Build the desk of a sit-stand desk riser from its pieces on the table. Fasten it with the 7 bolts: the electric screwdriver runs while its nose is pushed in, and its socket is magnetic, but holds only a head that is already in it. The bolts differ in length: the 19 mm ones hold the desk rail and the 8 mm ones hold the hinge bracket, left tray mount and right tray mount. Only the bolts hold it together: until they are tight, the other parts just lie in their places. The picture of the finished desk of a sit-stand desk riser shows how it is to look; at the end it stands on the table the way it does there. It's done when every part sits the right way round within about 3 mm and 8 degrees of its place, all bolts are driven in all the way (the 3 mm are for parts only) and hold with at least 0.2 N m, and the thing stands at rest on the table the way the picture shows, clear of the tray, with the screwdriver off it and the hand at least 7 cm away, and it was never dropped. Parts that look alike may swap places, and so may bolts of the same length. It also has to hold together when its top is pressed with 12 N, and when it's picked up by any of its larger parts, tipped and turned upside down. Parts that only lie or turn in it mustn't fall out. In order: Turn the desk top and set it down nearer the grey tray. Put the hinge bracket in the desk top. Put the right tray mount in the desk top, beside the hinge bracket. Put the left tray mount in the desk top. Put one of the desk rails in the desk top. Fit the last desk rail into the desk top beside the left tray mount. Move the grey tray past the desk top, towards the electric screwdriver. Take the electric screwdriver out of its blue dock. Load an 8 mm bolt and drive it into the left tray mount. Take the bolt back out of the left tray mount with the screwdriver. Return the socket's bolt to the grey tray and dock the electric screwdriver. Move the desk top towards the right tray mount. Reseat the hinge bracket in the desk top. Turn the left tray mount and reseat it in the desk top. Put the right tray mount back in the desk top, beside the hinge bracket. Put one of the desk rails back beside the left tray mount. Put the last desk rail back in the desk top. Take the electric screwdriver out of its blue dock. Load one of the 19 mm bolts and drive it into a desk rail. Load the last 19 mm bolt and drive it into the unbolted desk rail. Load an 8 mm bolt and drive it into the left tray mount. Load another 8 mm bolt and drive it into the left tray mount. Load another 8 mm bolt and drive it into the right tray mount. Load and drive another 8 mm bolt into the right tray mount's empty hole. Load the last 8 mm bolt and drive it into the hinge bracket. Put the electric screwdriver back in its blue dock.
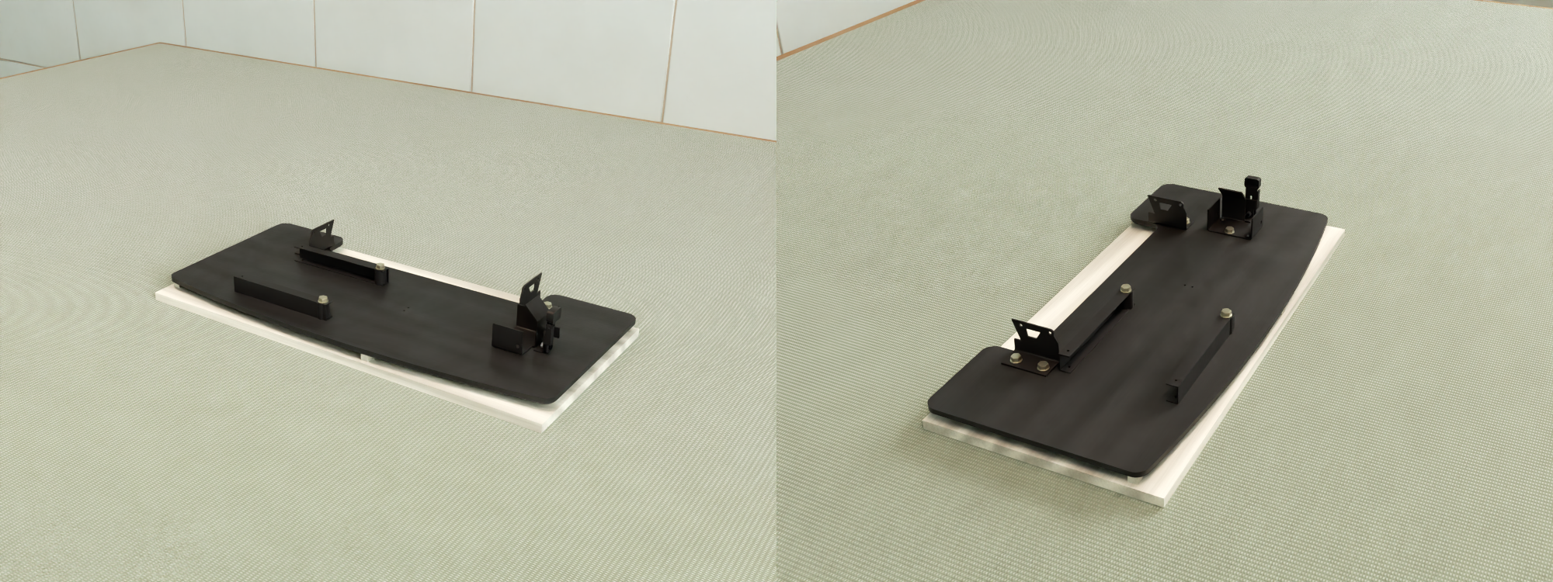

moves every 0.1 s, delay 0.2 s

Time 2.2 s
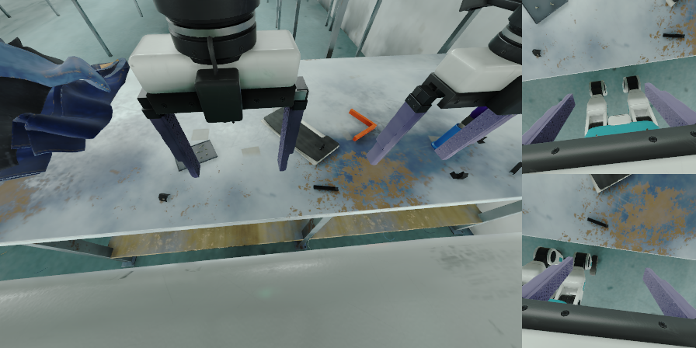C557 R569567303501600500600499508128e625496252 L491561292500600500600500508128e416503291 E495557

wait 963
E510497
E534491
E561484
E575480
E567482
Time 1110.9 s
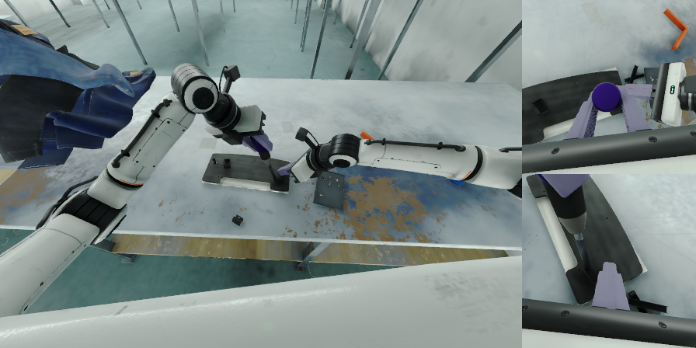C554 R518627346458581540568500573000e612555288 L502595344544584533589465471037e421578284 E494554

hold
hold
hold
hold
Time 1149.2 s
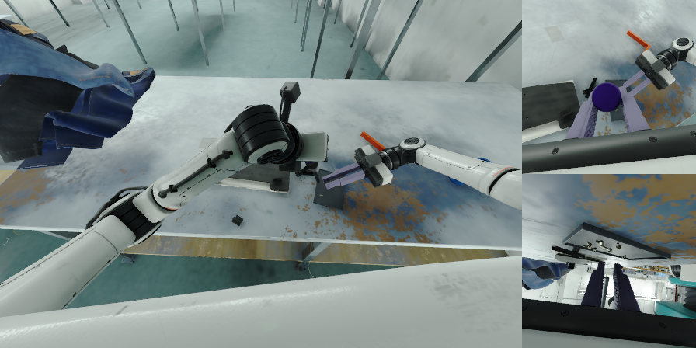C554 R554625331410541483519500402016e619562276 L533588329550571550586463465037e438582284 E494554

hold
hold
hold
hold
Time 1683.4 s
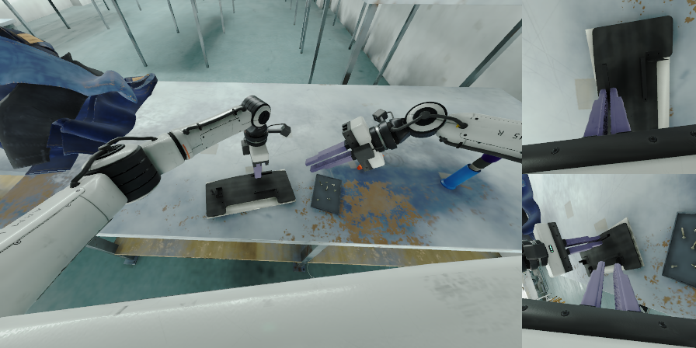C554 R537605333430570512563569464016e629540268 L497634346501600499520499402006e442561295 E494554

L499502500
L500502500
L500502500
L500502499
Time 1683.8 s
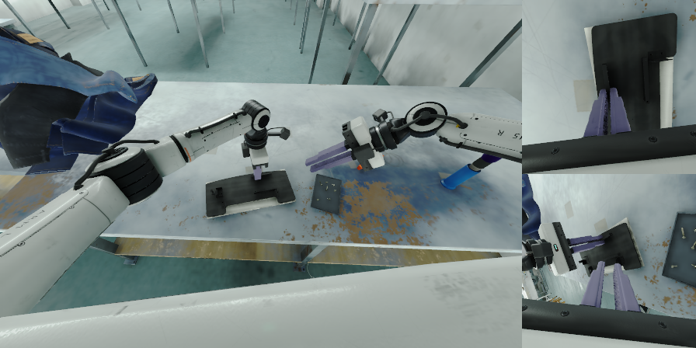C554 R537604333430570512563569464016e629540268 L496637346501600499520499402006e442562295 E494554

hold
hold
hold
hold
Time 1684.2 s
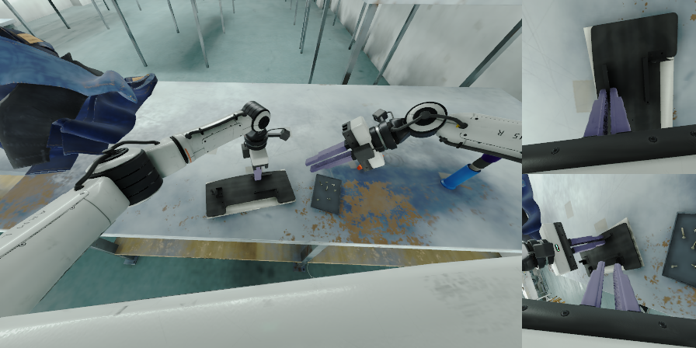C554 R537604333430570512563569464016e629540268 L496637346501600499520499402006e442563295 E494554

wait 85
L500501500500500501514
L500501500500500501509
hold
hold
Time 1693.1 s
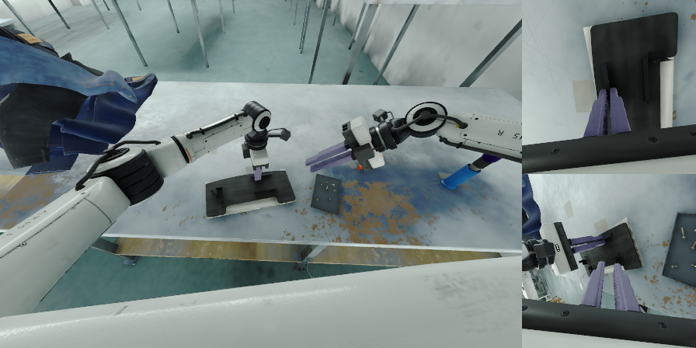C554 R537604333430570512563569464016e629540268 L496637346500600499520499402006e443563295 E494554

L500500501
L500496501
L500492500
L499489500
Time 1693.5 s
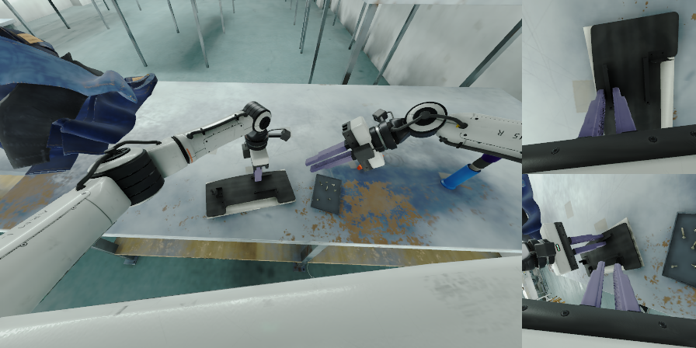C554 R537604333430570512563569464016e629540268 L496637346500600499520499402015e443563295 E494554

L499486500
L500478500
L501470499
L501473499
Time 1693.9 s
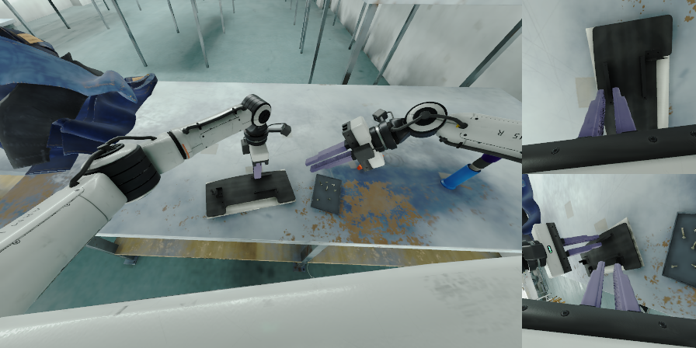C554 R537604333430570512563569464016e629540268 L496632346500600499520500402015e442561295 E494554

L500480501500500500500
L500490501
hold
L500500500
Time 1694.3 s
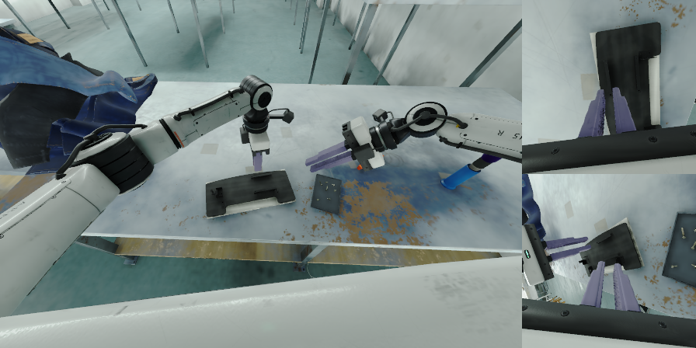C554 R537604333429570512563569464016e629540268 L496621346500600500520500402015e440556297 E494554

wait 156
L500497500
L498488500
L494478500500499500500
L487470500501497499500e483486503
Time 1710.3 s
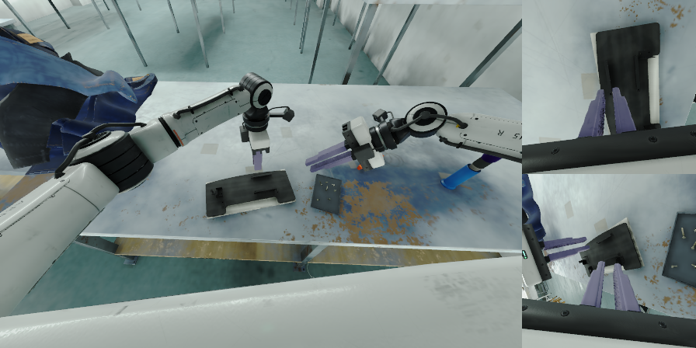C554 R537604333430570512563569464016e629540268 L496621346500600500520500402015e440556297 E494554

R499499501500501501514 L478467501502494499506
R494495504499503503500 L466472501503490499500
R489488508497506507500 L460479501503487498516
R482477515495511513500 L456483501503485497500
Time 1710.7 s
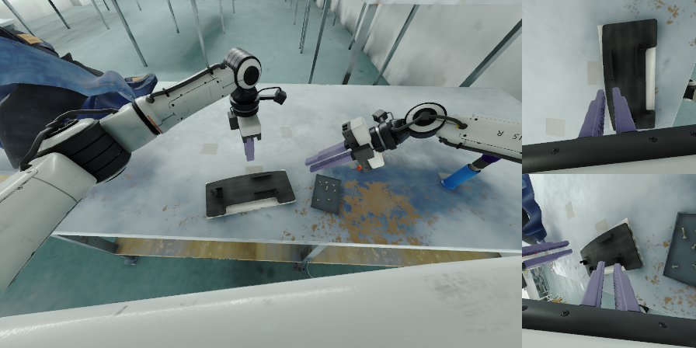C554 R536604334429569512561570464016e629540268 L489607346501600503526502404015e433551298 E494554

R476466523492516519500 L455484500504485498510
R473456533489522525500 L456484500504485498500
R476449542485527530500 L457485501504485498509
R485448549481531532500 L457485501504486498500e466494484
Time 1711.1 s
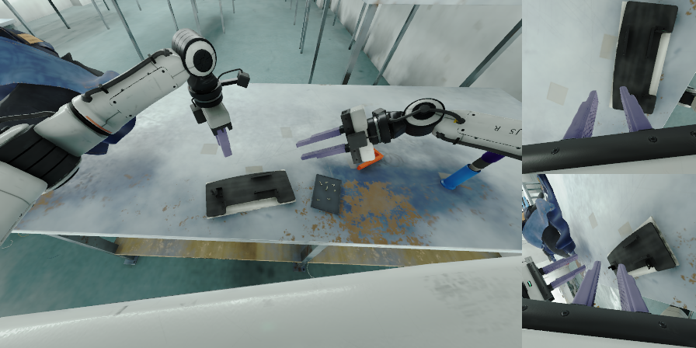C554 R527592342418553522535577446030e628541270 L469599347503599510547507412041e414551294 E494554

R498452555483532530500 L457484501504486498510
R517463562494532521500 L457483501504485498500
R533474565504532511500 L456484500504485498500
R544477561507532506500 L456483501504485498500
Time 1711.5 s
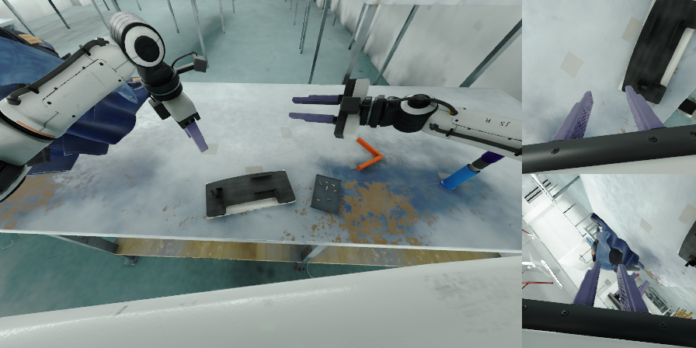C554 R523572364418524552473563427030e626543273 L450592347504598518566510426060e399549287 E494554

R550480552505532507500e497496506 L457483501504485498500
R550484541500531512500 L458484500504486498500e478493481
R547492532494529519500 L461485499504487498500
R538500522486525531500 L470487500503490499500
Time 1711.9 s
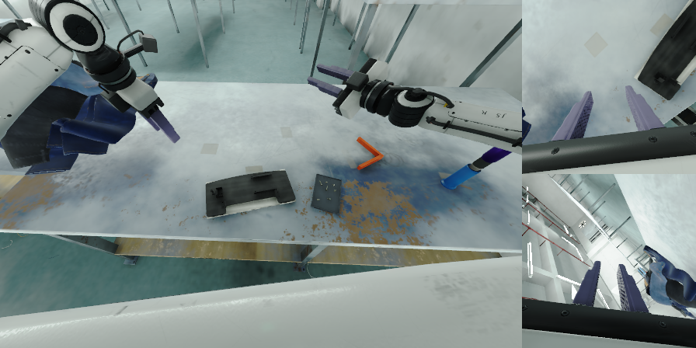C554 R542562389449511585436561453030e625541275 L431584348503597525582512444060e387547278 E494554

R531511515481522541500 L481493500501494500500
R528517511480522545500 L491497501500497500500
R525521507481522545500 L498499500500499500500
R523524501482523544500 L500500500
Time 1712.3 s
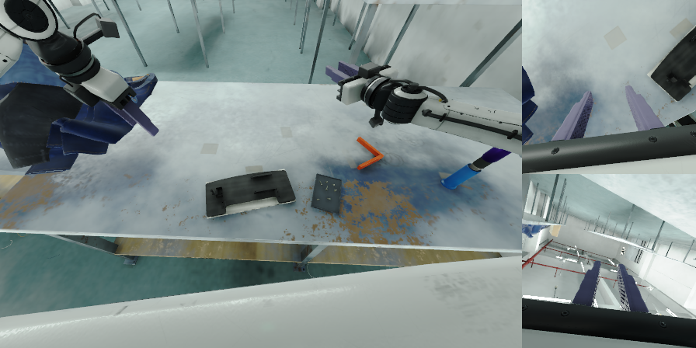C554 R558563398477514596404509475030e623543278 L420579348501596529589512455060e381544272 E494554

R521528496482524543500
R519531493483525542500
R517533490483526541500
R514535485483527539500e495505504
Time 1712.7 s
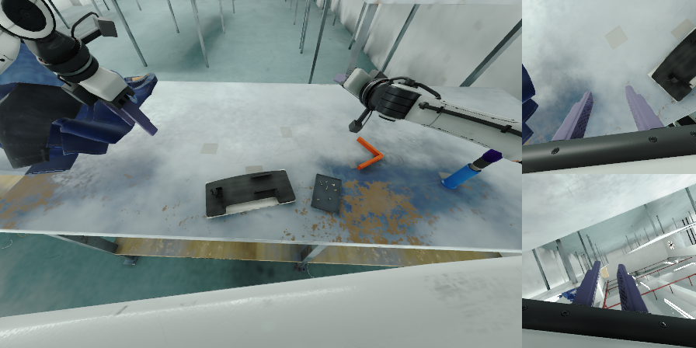C554 R567573398494530595414450510030e621547279 L419579348501596529589512456060e380544272 E494554

R510535481483529537500
R507535478483530535500
R504537474483531534500
R501535468482532531500
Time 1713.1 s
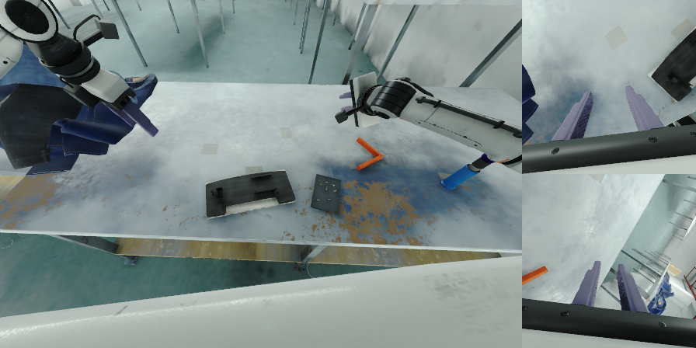C554 R573590391508557582478421557030e619551281 L420580348501596529589513456060e380545272 E494554

R496533463482533529500
R492530460481534526500
R490527458480534523500e493506506
R488523456480535520500
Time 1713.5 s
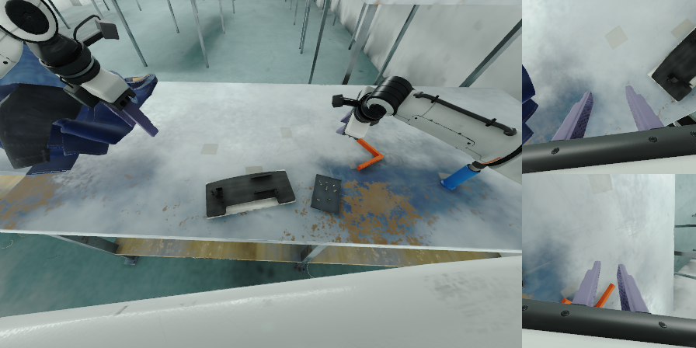C554 R573603378510578562537439570030e617556282 L420580348501596529589512456060e380545272 E494554

R488518455480534517500
R487513455480532514500
R488509457481529511500
R490505464483523507500
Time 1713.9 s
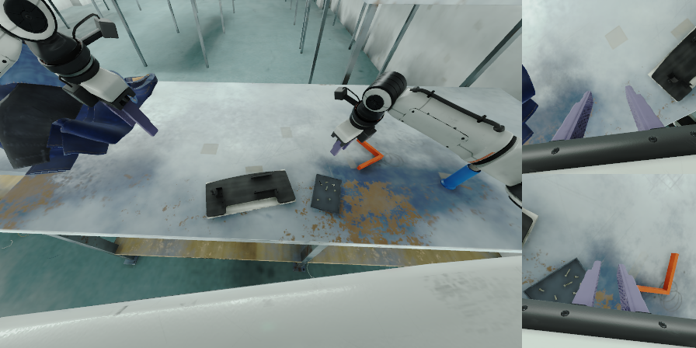C554 R568614356506596527587482545030e614559284 L420580348501596529589512456060e381545272 E494554

R492502473487517504500
R494501482491511502500
R496501490495506501500
R499501496498503501500
